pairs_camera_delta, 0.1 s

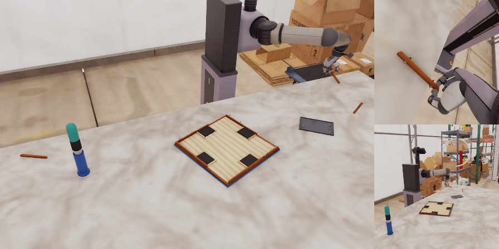R 826 -287 1860, 42 72 55, -91 32 27, 0, tips 14 31 89, 15 48 91, 5 37 53, -8 36 47. Base. Camera 914, 0 -79 -61

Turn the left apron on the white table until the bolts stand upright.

position x=+2 y=-1 z=-2 rotation rx=-0.5 ry=+7.2 rz=-7.6 thumb thumb_x=+1 thumb_y=+8 thumb_z=-4 index index_x=+1 index_y=-8 index_z=-4 middle middle_x=+0 middle_y=-1 middle_z=+1 ring ring_x=+0 ring_y=-1 ring_z=+1 | base forward=+0 left=+0 turn_left=+0.0
